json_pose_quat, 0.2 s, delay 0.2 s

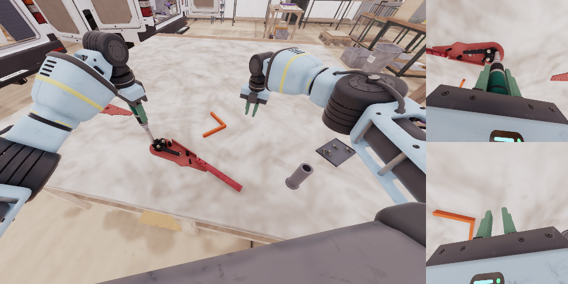R 696 -275 94, 0 0 -100, -62 -79 0, 22. L 645 170 176, 0 -1 -100, 74 67 -1, 30. Base. Head -10 49. Camera 206 -14 498, 65 -11 -76, -17 -98 0
{"right": {"position": [0.696, -0.275, 0.094], "rotation": [0.002, -0.945, 0.327, -0.001], "gripper": 0.022}, "left": {"position": [0.645, 0.170, 0.176], "rotation": [0.002, 0.404, 0.915, -0.004], "gripper": 0.030}, "base": [0.000, 0.000, 0.000], "head": [-0.176, 0.857]}

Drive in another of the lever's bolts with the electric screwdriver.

{"left": {"position": [0.645, 0.171, 0.168], "rotation": [-0.001, 0.404, 0.915, -0.002], "gripper": 0.000}}
